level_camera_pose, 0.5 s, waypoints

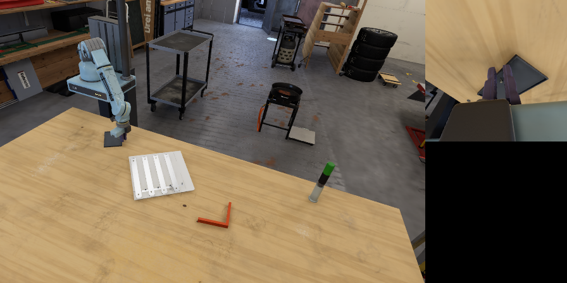R -396 902 1193, 1 100 0, -43 0 -90, 12. Base. Camera 1691, 7 58 81, 99 -12 0
R401725548501600500457500410012 B500500500

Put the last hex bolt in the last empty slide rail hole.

R390726555517598491453500411012
